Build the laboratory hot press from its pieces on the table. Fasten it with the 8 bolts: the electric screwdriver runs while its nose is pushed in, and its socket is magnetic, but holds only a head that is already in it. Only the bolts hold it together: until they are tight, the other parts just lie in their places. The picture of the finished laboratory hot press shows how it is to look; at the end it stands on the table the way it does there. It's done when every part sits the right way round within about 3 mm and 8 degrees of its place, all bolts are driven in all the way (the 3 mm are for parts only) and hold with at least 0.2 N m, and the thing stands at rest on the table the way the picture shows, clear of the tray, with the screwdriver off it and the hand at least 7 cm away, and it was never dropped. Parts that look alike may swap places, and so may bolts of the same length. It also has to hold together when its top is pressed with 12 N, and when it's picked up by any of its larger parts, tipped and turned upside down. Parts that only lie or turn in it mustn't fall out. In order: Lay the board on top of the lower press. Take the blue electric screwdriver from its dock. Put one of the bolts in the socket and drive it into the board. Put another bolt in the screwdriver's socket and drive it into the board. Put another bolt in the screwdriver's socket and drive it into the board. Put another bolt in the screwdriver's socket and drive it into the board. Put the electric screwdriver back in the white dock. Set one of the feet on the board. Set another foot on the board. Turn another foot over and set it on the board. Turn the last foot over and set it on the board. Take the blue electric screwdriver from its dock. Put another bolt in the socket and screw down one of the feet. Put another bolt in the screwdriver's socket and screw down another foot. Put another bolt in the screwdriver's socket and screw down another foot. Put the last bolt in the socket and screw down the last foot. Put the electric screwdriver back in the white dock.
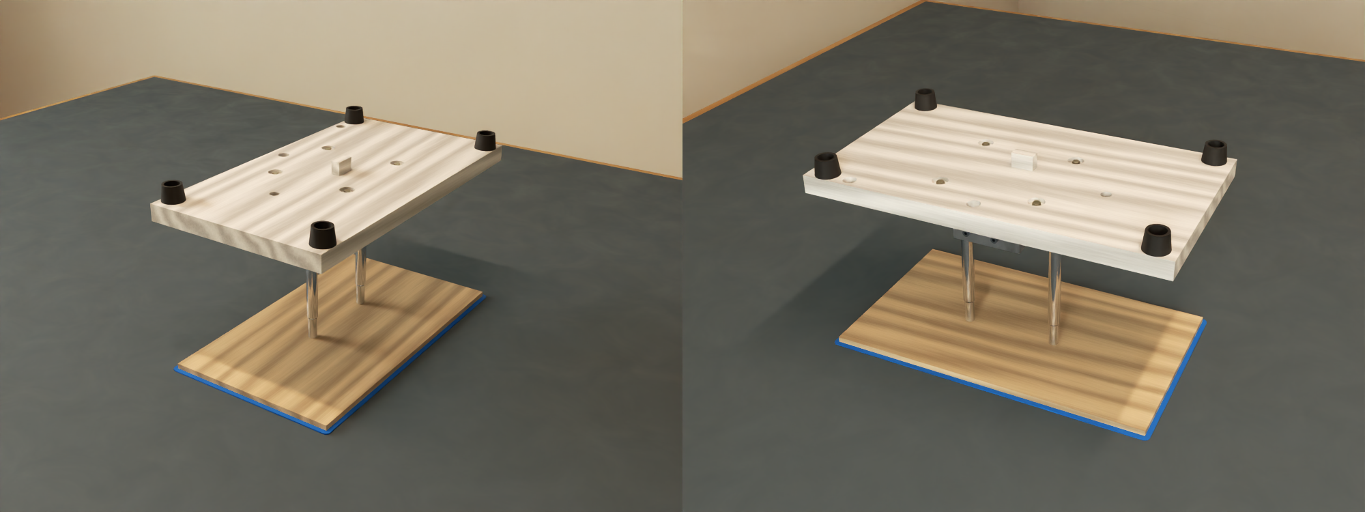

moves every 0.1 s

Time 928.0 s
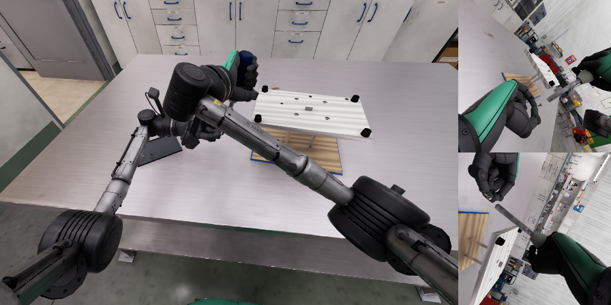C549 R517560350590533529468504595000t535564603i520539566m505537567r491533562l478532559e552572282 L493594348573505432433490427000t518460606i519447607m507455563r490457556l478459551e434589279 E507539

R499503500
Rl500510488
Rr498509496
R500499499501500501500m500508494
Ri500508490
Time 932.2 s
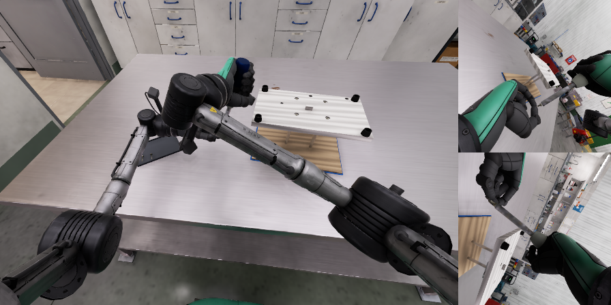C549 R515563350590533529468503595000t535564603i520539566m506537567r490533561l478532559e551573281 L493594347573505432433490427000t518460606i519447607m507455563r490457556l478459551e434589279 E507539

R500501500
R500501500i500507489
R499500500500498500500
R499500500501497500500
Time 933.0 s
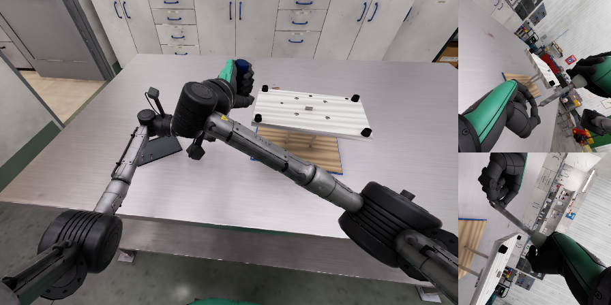C549 R515563352585531542455500589000t535564603i520539566m506537567r490533561l478532559e556575280 L493594347573505432433490427000t517460605i519447608m507455563r490457556l478459551e434589279 E507539

R498499505503486500500m499508493
R498499505504485500500e524502495
R497499505505484500500
R496498505505483499500
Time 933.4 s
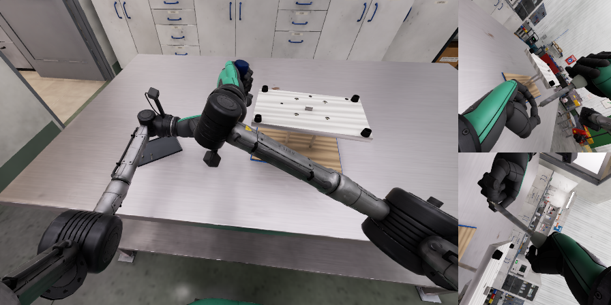C549 R513563355575528560439496579000t535564603i520539566m505537567r491533561l478532559e565576278 L493594348573505432433490427000t517460605i519447608m507455563r490457556l478459551e434589279 E507539

R496498505504483499500
R496498505504483500500
R496498505504482500500
R495498504505482500500m500508494
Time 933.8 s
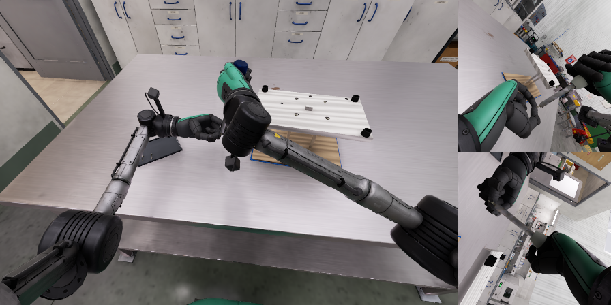C549 R510562358555522580419493558000t535564603i520539566m505537567r491533561l478532559e576576274 L493594347573505432433490427000t517460605i519447608m507455563r490457556l478459551e434589279 E507539

R495498504505483500500 Lt502495497
R495499503504483499500r499510497
R495498503504483499500
R494498503504483500500
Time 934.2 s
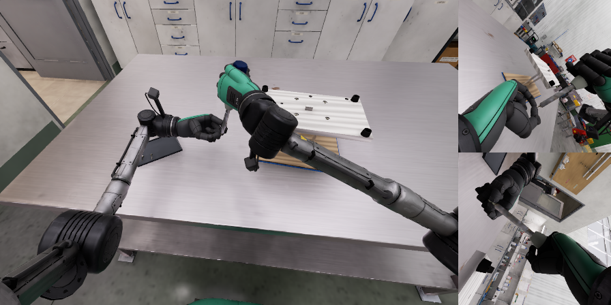C549 R507561360534515593407490536000t535564603i520539566m505537567r491533562l478532559e585575271 L493594347573505432433490427000t518460606i519447608m507455563r490457556l478459551e434589279 E507539

R494498502504483500500
R494498501504483500500l499510489
R495498501504485500500 L500499500
R496498501503487500500
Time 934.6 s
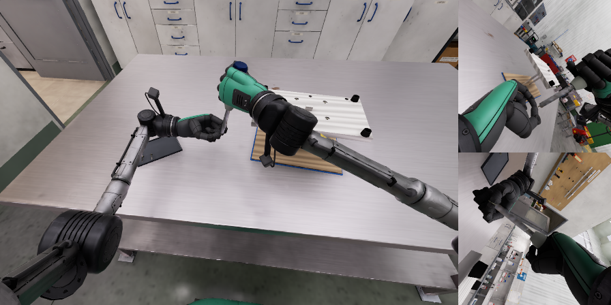C549 R504560361513509599401490513000t535564603i520539566m505537567r491533562l478532559e592572268 L493594347573505432433490427000t518460606i519447608m507455563r490457556l478459551e434589279 E507539

R496498500502489500500
R497498500502492500500i501507489
R498499499501494500500
R498499499500496500500
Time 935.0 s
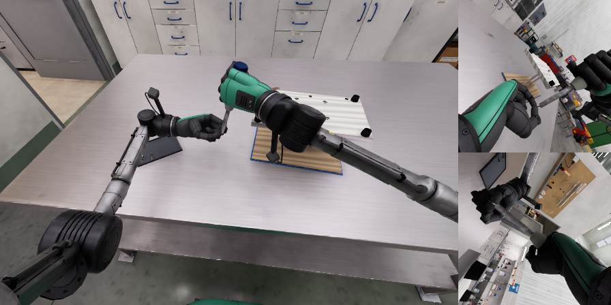C549 R502560361502505600401490502000t535564603i520539566m505537567r491533562l478532559e595570267 L493594348573505432433490427000t518460606i519447608m507455563r490457556l478459551e434589279 E507539

hold
R500499500499499500500
R500499499
R500499499i500507489
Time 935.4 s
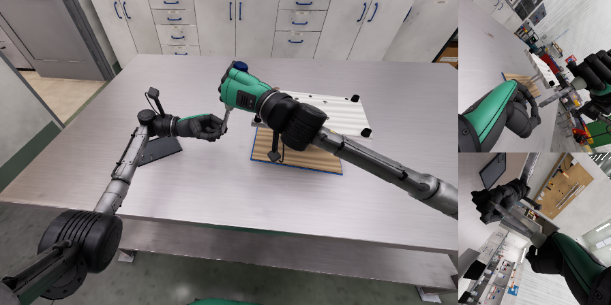C549 R502560361500505600401490501000t535564603i520539566m505537567r491533562l478532559e596569267 L493594348573505432433490427000t518460606i519447608m507455563r490457556l478459551e434589279 E507539

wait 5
Rr498509496
hold
hold
hold
hold
Rl500510489
hold
hold
hold
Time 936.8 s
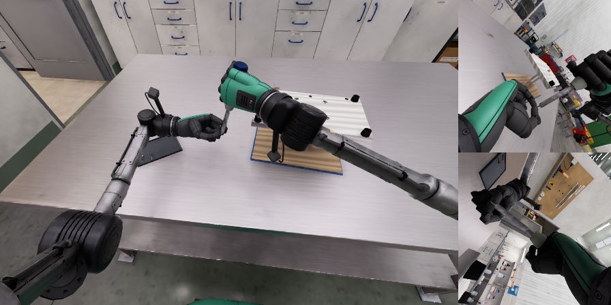C549 R502560361500505600401490501000t535564603i520539566m505537567r490533561l478532559e596569267 L493594348573505432433490427000t518460606i519447608m507455563r490457556l478459551e434589279 E507539

Lt500495497
hold
hold
Rr499510497
hold
Rm500507493
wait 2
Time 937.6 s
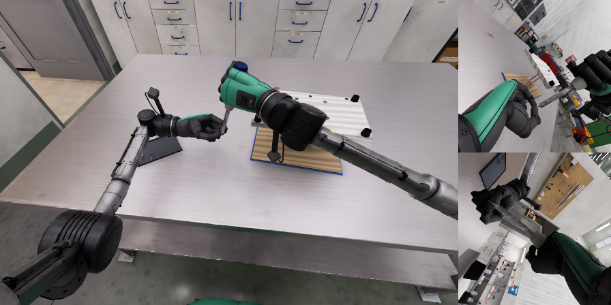C549 R502560361500505600401490501000t535564603i520539566m506537566r491533562l478532559e596569267 L493594348573505432433490427000t518460606i519447608m507455563r490457556l478459551e434589279 E507539

hold
hold
hold
Rm500508494
hold
hold
Rl499510489
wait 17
Lt501496498
Lt500498499i500502499
Lt500501500i500499500
